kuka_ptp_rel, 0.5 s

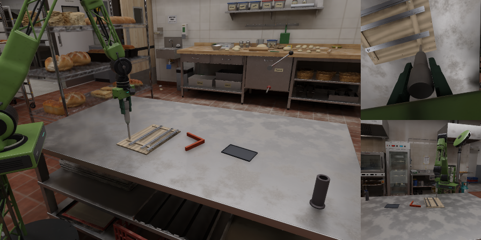R joints -7 27 135 0 18 -119, 597 62 172, 0 0 -100, -81 -58 0, 34. Torso joints 622. Base. Camera 444 -1136 601, 33 87 -38, 93 -36 -3

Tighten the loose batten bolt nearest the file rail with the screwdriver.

GRIP(9.9)
